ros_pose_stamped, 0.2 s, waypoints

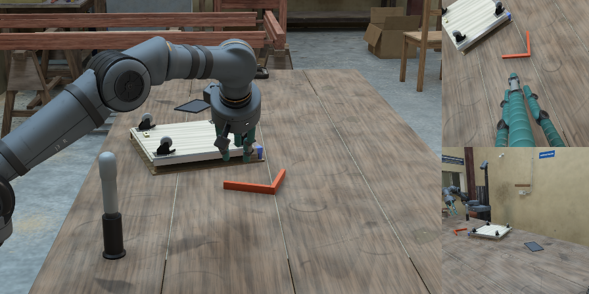R 623 445 162, 2 61 -79, 91 32 27, 36. Base. Camera 613 -927 649, -2 94 -33, 100 2 -1
pose: {position: {x: 0.6225, y: 0.4454, z: 0.1620}, orientation: {x: -0.514, y: -0.795, z: -0.276, w: 0.168}}
gripper: {position: 0.0364}
base: {forward: 0.0000, left: 0.0000, turn_left: 0.000}

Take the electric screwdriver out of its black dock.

pose: {position: {x: 0.5990, y: 0.4296, z: 0.1762}, orientation: {x: -0.564, y: -0.772, z: -0.242, w: 0.168}}
gripper: {position: 0.0698}
